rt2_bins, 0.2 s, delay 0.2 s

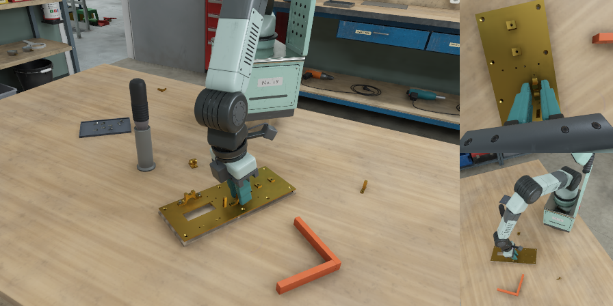R 179 421 36, -25 -8 -96, -30 95 0, 19. Camera 401 960 506, -28 -80 -53, -95 31 4

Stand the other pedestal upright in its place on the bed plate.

0 128 128 128 126 127 128 255
